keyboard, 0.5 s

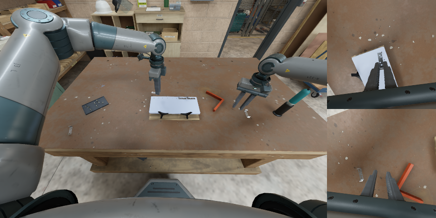R 435 490 426, -1 100 0, -89 -1 46, 28. L -34 446 508, 0 100 0, 22 0 98, 13. Base. Camera 557, 0 77 64, 100 0 0

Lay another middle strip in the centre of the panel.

R> d65 f25 s17 q14 L> d2 f35 w5 q6 x3
